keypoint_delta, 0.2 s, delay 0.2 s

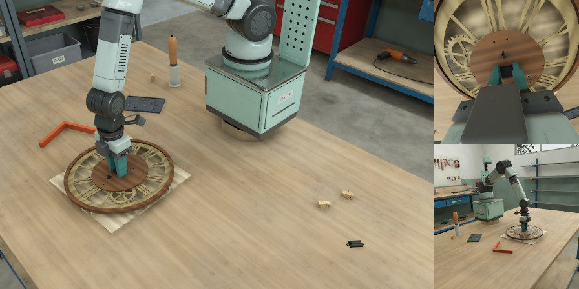R -269 748 837, 0 100 0, -76 0 65, 28. Camera 791, 1 62 79, 100 -2 0

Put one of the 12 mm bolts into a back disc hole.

R500498500511500490489500510
